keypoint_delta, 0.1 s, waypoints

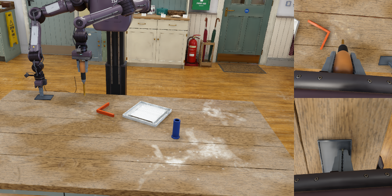R -727 845 1821, 0 100 1, -9 -1 100, 2. L -374 578 1624, 0 100 1, -100 0 6, 35. Base. Camera 862, 2 42 91, 100 -4 0

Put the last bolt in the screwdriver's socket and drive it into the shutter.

R508460493506499494502501484 L500498501510501498491501499 B500500500
